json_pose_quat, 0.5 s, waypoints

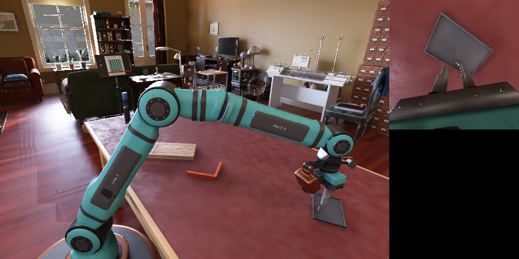R 370 -791 48, 1 0 -100, -73 -69 -1, 30. Base. Camera -397 -641 578, 85 36 -38, 39 -92 0
{"arm": {"position": [0.370, -0.791, 0.048], "rotation": [0.003, -0.918, 0.396, -0.006], "gripper": 0.030}, "base": [0.000, 0.000, 0.000]}

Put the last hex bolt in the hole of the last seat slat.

{"arm": {"position": [0.367, -0.802, 0.036], "rotation": [0.001, -0.911, 0.412, -0.002], "gripper": 0.025}}
